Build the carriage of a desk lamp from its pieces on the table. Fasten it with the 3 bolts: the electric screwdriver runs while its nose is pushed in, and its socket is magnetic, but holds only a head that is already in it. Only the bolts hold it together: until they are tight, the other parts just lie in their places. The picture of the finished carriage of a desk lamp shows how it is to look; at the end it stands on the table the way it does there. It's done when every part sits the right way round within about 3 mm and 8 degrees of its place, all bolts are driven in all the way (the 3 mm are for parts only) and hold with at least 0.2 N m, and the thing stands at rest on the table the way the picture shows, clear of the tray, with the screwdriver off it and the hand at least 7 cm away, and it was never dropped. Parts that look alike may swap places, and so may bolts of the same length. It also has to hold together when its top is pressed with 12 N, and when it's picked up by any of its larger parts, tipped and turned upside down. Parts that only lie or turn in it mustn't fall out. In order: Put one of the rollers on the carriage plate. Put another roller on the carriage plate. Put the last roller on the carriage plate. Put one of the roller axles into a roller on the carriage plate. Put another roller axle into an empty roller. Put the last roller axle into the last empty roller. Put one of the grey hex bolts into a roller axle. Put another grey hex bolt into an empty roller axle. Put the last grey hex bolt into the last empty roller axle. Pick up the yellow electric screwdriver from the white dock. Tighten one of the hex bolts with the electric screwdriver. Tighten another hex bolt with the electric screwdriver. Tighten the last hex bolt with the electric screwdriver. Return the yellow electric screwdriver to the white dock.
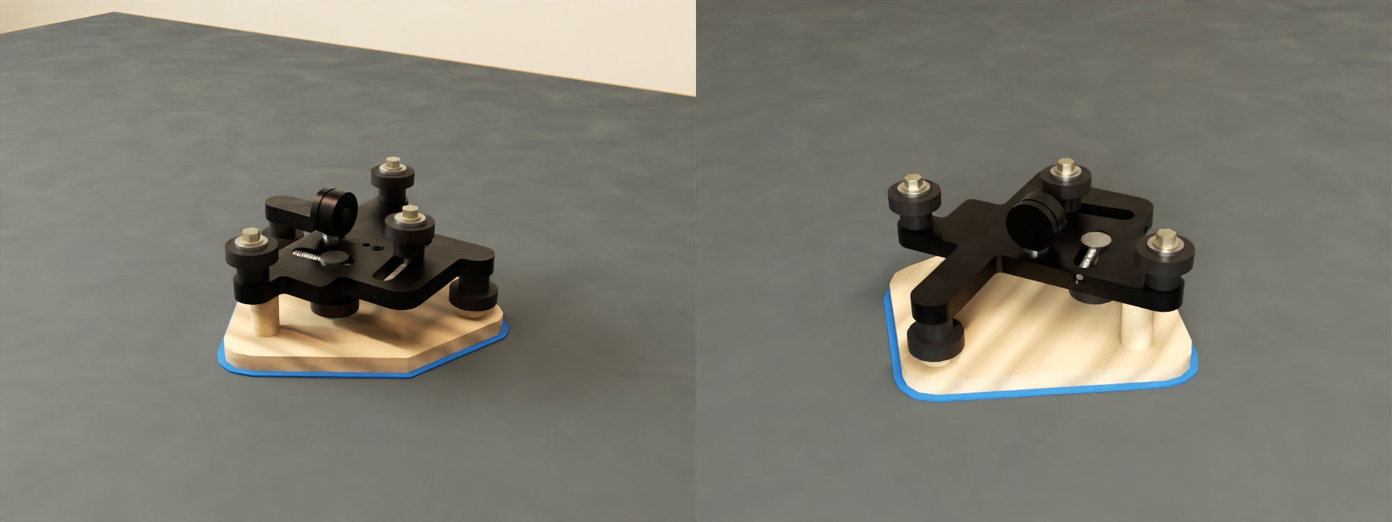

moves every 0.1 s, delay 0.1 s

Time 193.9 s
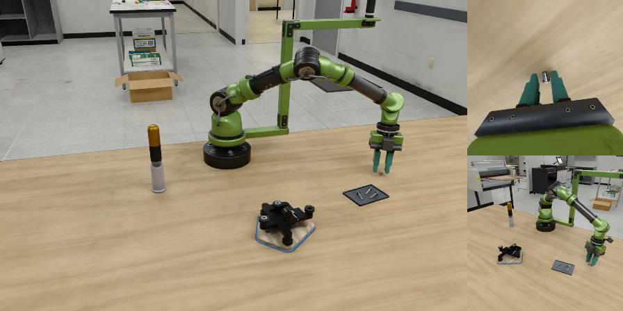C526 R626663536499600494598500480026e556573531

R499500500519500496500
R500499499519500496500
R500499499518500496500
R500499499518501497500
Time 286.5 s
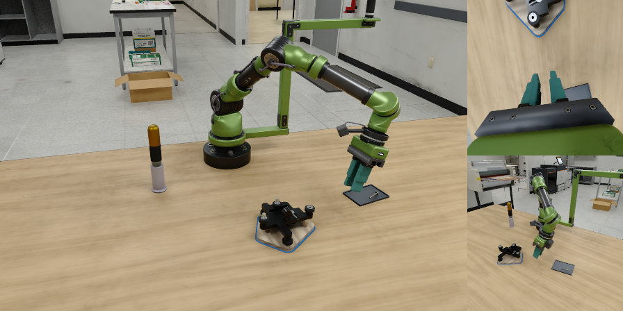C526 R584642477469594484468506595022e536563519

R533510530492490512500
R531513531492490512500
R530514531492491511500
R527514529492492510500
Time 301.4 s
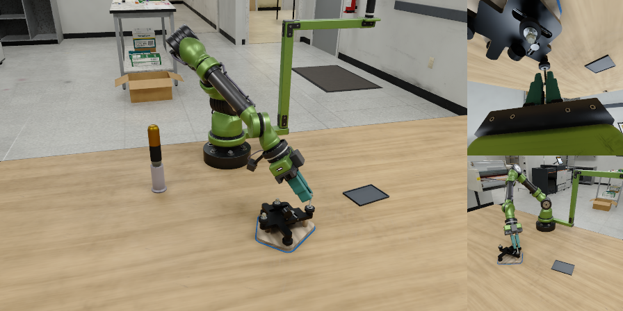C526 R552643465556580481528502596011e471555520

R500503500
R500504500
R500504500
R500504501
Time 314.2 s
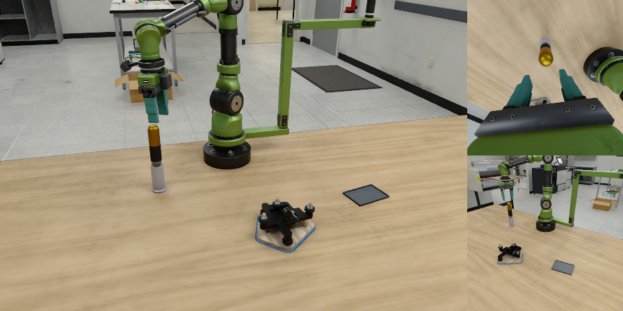C526 R451606510505600498526500597056e500534568

R489498506501500503500
R495499503
hold
hold
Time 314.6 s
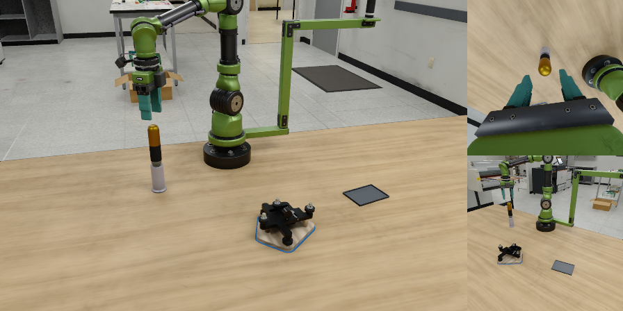C526 R446605513500600500526500597056e500534569

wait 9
R500502500
R500505500
R500510500
R499518500
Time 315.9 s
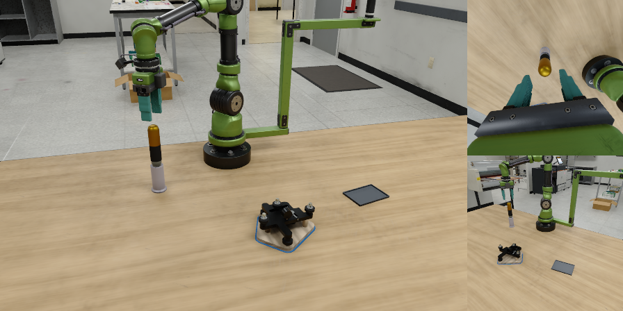C526 R446606513500600500526500597056e499534568

R499524499
R500527499
R501528500
R501527500
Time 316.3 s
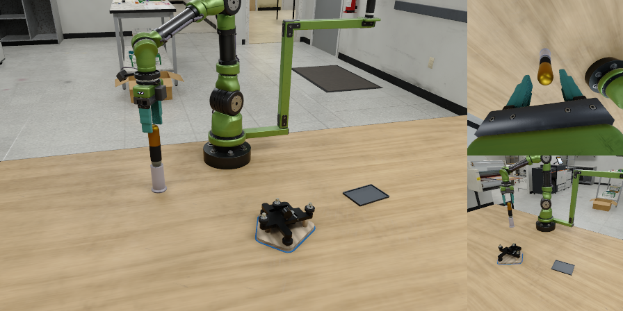C526 R446616513500600500526500597056e497534566

R501525499
R500520499
R500515500
R500510500
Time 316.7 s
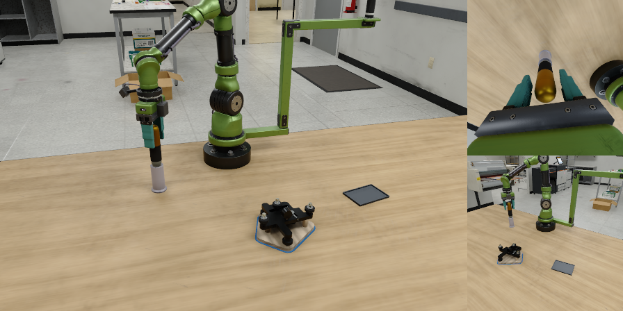C526 R446627513500600500526500597056e495534563

R500507500
hold
hold
R500499500500500500460
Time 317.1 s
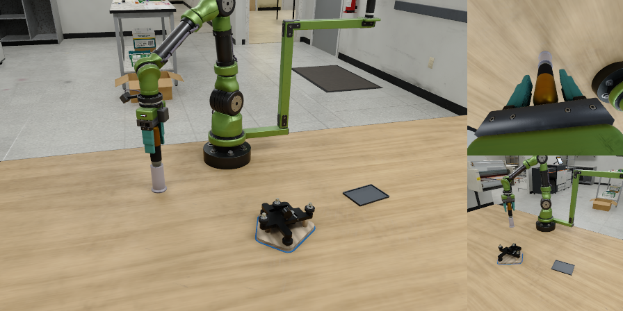C526 R446630513500600500526500597056e493534561

R500500500500499500460
R499500500500499500460
hold
hold
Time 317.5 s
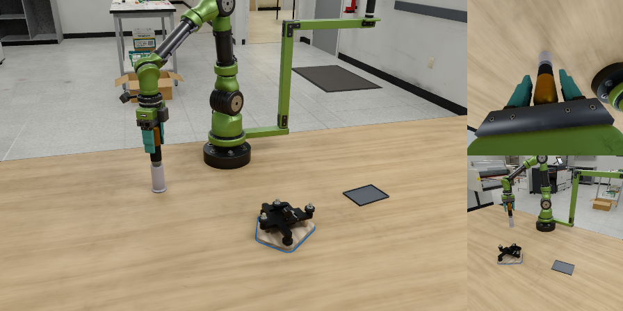C526 R446630513500600500525500597048e493534561

R500500500500500500460
hold
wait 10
R500499500
R500495499
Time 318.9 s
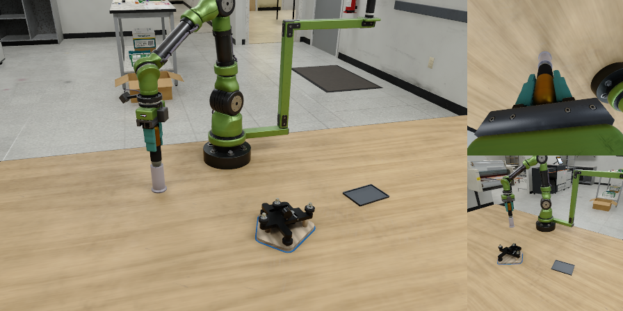C526 R446630513500600500525499597034e493534561

R500488499
R500479500
R500472501
R500467500
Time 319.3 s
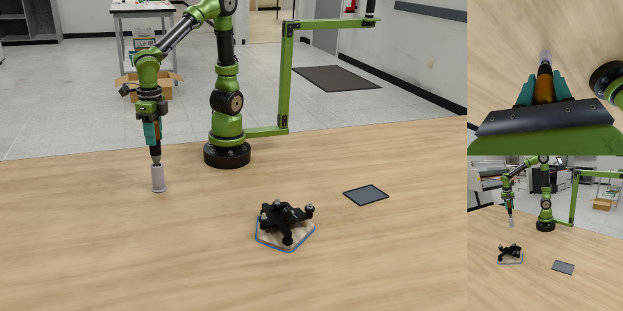C526 R446624513500600500525500597034e495534563

R500465500
R501465500
R507469497500499500500
R523481490500496500500
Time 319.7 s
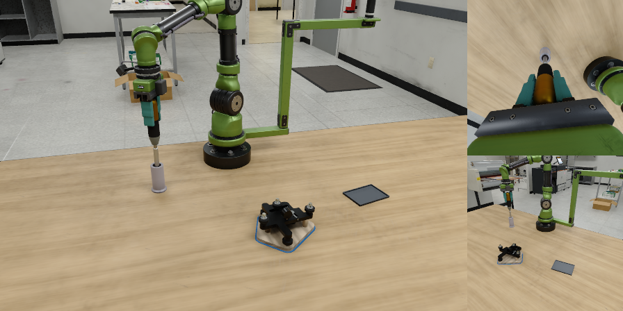C526 R446608513500600500525500597034e499534568

R538492483500494500500
R544498479500493500500
R546499478500492500500
R546500479500492499500
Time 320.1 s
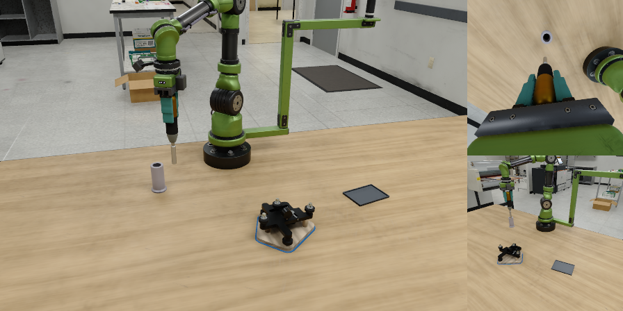C526 R463605505500600500516500599034e502534572

R546500480500492499500
R547501480500492500500
R547501480500493500500
R546500481500493499500
